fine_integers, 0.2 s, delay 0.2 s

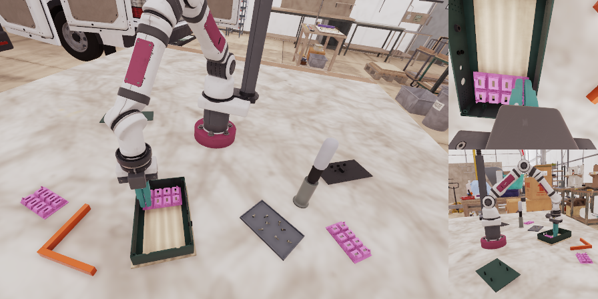R 408 -76 801, -1 0 -100, 47 -88 -1, 3. Camera 697 155 1258, -78 -12 -62, -23 97 10
40843,-7599,80136,-30435,-7604,175,263

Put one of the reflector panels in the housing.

40680,-7652,79092,-30392,-7751,21,0
